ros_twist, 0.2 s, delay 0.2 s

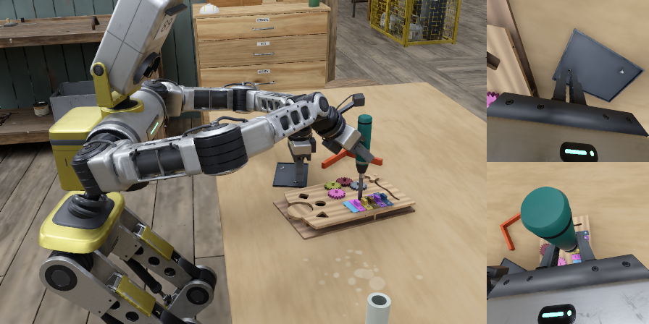R 624 -3 162, 62 35 -70, 50 -87 0, 33. L 473 143 23, 1 -1 -100, -15 99 -1, 8. Base. Camera 447 -1137 691, -9 90 -43, 100 8 -4

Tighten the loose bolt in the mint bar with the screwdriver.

right_twist: {linear: {x: 0.000, y: 0.000, z: 0.000}, angular: {x: 0.00, y: 0.00, z: 0.00}}
right_gripper: {position: 0.001}
left_twist: {linear: {x: -0.001, y: 0.001, z: -0.012}, angular: {x: 0.00, y: 0.00, z: 0.00}}
left_gripper: {position: 0.009}
cmd_vel: {linear: {x: 0.000, y: 0.000}, angular: {z: 0.00}}
